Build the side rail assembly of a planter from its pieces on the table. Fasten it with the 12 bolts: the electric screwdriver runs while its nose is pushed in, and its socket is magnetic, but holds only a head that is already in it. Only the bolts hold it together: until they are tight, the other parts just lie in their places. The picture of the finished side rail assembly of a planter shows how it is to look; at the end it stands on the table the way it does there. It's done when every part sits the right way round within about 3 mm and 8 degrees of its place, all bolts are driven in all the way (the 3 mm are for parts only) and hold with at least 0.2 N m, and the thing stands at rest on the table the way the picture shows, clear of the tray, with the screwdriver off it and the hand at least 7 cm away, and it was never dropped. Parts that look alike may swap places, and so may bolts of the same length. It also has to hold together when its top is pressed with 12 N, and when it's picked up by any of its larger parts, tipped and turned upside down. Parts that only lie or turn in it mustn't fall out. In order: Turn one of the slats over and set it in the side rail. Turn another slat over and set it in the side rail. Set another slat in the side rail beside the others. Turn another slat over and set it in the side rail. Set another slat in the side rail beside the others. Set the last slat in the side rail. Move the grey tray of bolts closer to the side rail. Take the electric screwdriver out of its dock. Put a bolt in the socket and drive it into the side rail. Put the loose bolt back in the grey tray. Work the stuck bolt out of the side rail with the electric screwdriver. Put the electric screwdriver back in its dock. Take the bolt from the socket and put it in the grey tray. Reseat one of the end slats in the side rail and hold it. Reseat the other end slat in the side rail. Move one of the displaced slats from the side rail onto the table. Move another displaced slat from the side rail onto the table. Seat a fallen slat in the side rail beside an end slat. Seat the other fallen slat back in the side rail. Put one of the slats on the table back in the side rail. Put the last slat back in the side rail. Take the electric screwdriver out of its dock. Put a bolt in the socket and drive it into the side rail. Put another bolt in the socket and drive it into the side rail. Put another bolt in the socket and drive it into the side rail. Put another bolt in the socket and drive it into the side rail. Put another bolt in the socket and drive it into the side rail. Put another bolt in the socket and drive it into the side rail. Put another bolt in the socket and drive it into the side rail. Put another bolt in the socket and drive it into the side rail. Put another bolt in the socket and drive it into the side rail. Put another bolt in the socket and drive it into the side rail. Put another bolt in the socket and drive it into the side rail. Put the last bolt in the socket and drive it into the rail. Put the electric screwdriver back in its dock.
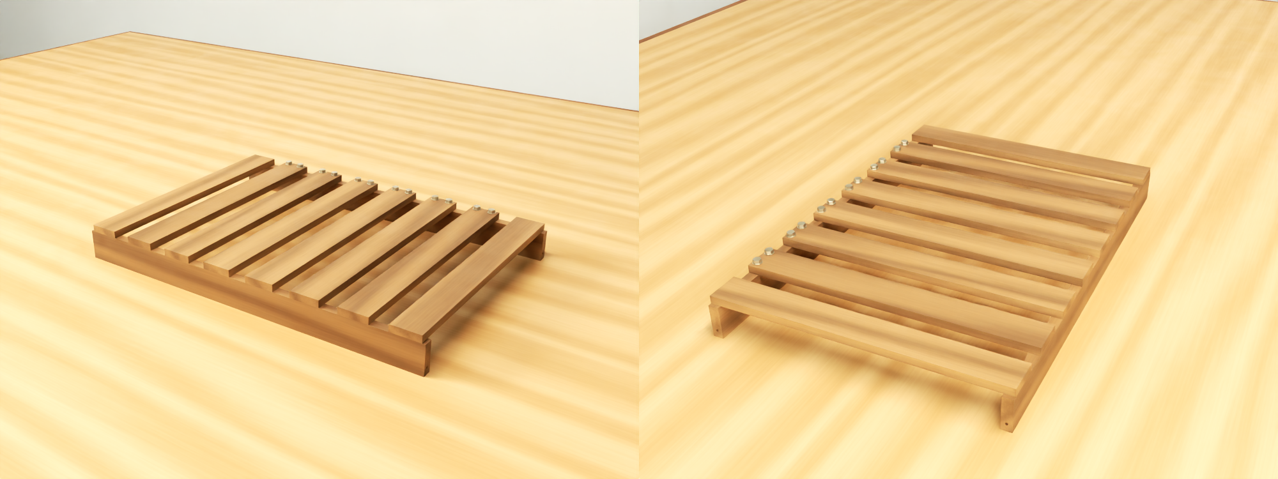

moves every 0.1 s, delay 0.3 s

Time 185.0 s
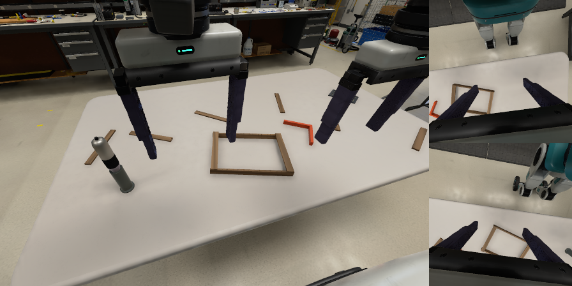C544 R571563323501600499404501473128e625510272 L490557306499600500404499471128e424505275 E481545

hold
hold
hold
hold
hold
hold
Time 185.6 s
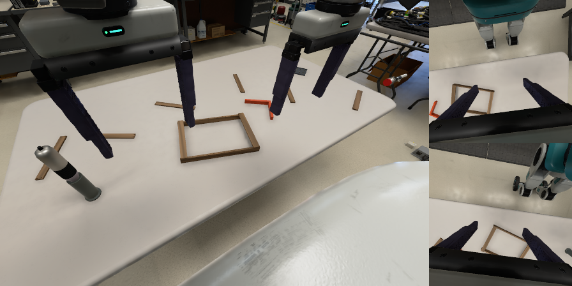C548 R547562338501600499413501451128e612509301 L472556303499600499414499450128e415504257 E470548

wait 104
R502500500500501501500
R503501500500502501500
R504502500499503501500e504503497
R505502500499504502500e505503495
R506502501499504503500
R507504501499505503500e508510495
R506505500499506503500e508510494
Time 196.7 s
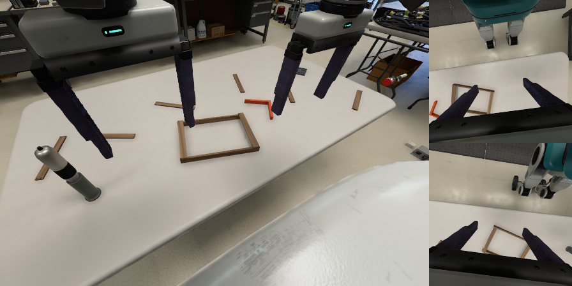C548 R548563338499600498411499454128e613510300 L472556303499600499414499450128e415504257 E470548

R505505499498505504500e508512495
R504507499498505505500e508515496
R503508499498505505500e507516496
R501509498497505505500
R498509498496505505500e504519500
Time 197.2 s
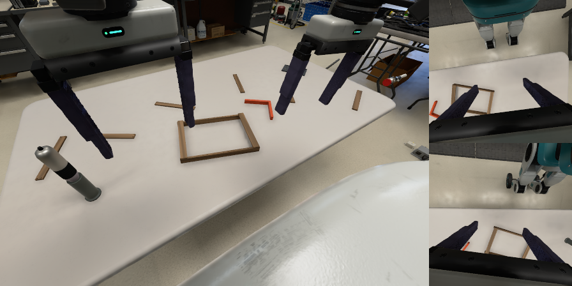C548 R551565338492600496408491463128e617516298 L472556303499600499414499450128e415504257 E470548

R495510498496504505500
R492510497496503505500
R489510497496501505500e499520506
R486509497496500505500e497522509
R483508497497499505500e494521511
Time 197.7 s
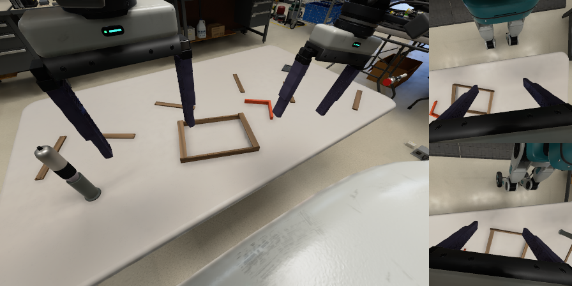C548 R550570337481598491406479472128e620527297 L472556302499600499414499450128e415504257 E470548

R480507496497499504500e492518513
R477506496497498503500e489515516 Le500500500
R475504496498496502500e487511517
R473500496498495502500e483509521
R473499496499495500500e482503521
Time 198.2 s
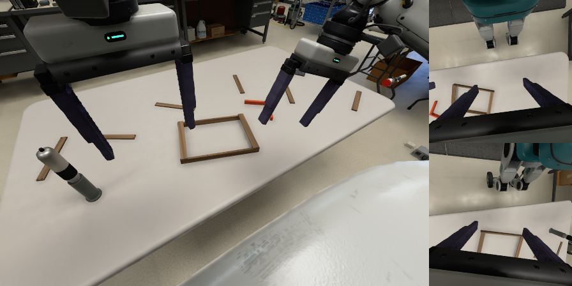C548 R541576335473595484409469473128e618539302 L472557302499600499414499450128e415505257 E470548

R476500495500495499500e483500519
R478498496501494498500e483496518
R480497496502494497500e483494517
R482496497503495497500e483491515
R484496498503496496500e484488514 Le501503500
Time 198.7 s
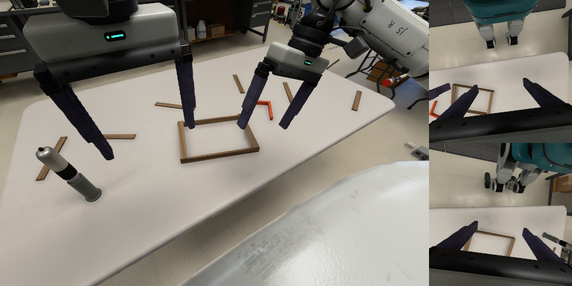C548 R529576333474594480411468467128e609543312 L472557302499600499414499450128e415504257 E470548

R486496498504496495500e484485512
R489495499505496495500e485485511
R491495500505497495500e486483508 Le500500500
R493496500505498494500e487483506
R495494502505498495500e488484505 Le502504499
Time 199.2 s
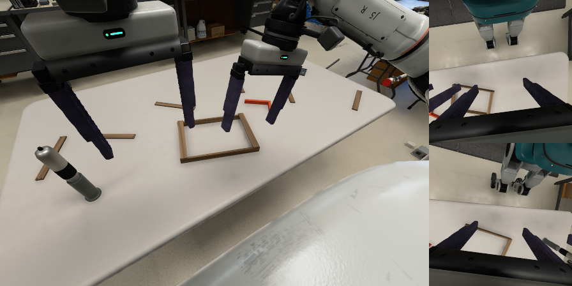C548 R519574331484598484413479456128e599537321 L472556303499600499414499450128e415504257 E470548

R497493502504499495500e490483504
R498495502504499495500
R498497502504499496500e493487502
R499497503504500497500
R500496502503500497500e496490499
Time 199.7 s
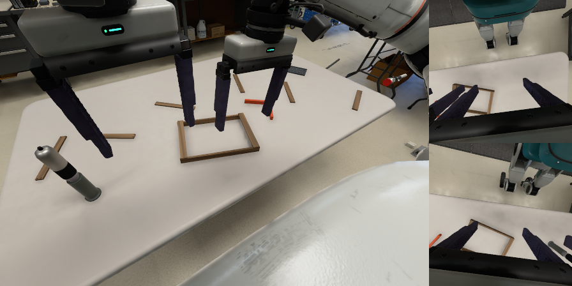C548 R516571332495600493413492452128e592527325 L472556302499600499414499450128e415504257 E470548

R501497501502500498500
R500498501502500499500
R500499500501500499500
hold
hold
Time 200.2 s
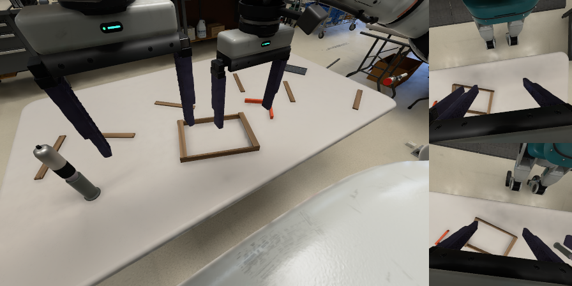C548 R515566333500600499413500451128e589519324 L472554302499600499413499450128e415502257 E470548

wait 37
L500500500500500500460
L496502498500497500460
L489505496500493500460
L478510493500486500500
L466513489500478500460
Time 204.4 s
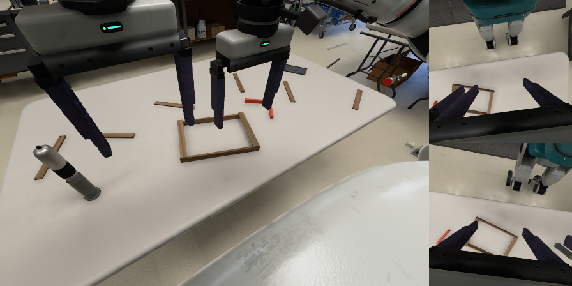C548 R515566333501600499413501451128e588519324 L472554302499600499413499450128e415502257 E470548

L458516486500473500460
L454517485500471500464e464504472
L453518485499470500500
L452519485499469500500
L452520486500469500500
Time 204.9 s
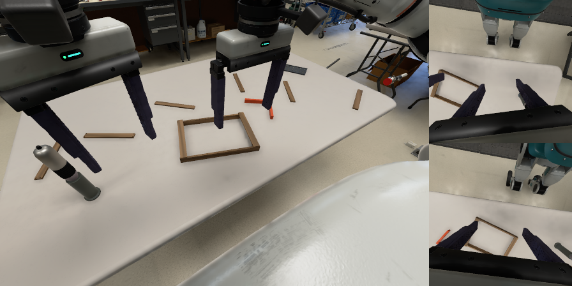C548 R515566333501600499413500451128e588519324 L458560297499600500434499425088e402505249 E470548

L454518487500469500500
L454519486499469500500
L454520485499469500500e481510466
L454520484500469501500
L453519484500470501500
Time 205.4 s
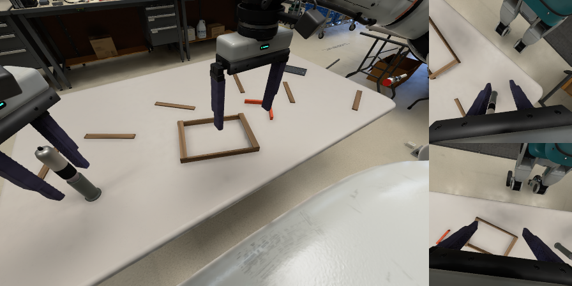C548 R516569333501600499413501451128e589521325 L432572289500600499487499401052e386513231 E470548

L453519484500470500500
L453520485500469500500
L454520486499469501500
L454520486499469501500e495509476
L454519486500469501500
